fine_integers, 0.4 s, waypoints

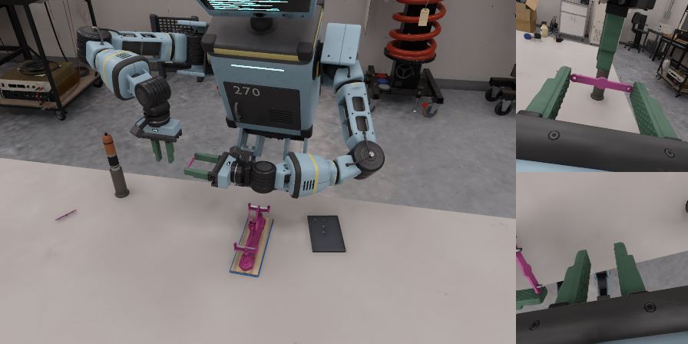R 461 -201 202, 0 1 -100, 1 -100 -1, 28. L 465 -109 199, 0 -100 4, -100 0 -1, 66. Base. Camera 1311 312 861, -77 -21 -60, -26 97 0
46117,-20102,20243,-31330,-149,-10,2781,46469,-10924,19899,11781,-11909,12324,6639,0,0,0

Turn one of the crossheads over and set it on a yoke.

46116,-20100,20243,-31330,-148,-16,2781,48953,-7790,19416,12121,-15736,12621,5641,0,0,0
